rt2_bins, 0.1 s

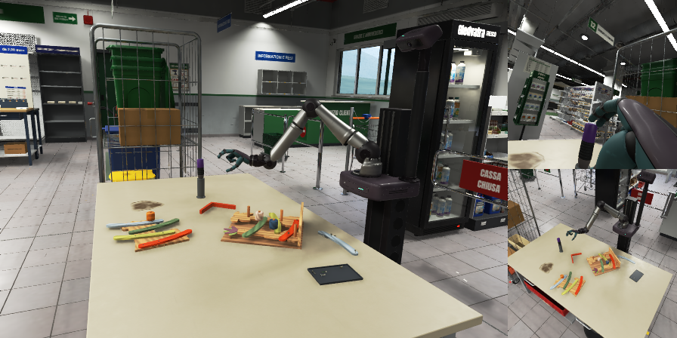R 645 -396 199, 86 -13 -49, 36 -52 77, 71, tips 15 4 124, 24 89 125, 6 90 125, -10 41 66, -21 39 59. Base. Camera 1208 1304 573, -39 -90 -22, -92 39 3

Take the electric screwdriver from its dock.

0 131 122 127 142 127 124 68 128 128 128 128 128 128 128 128 128 128 128 128 128 128 128 128 128 128
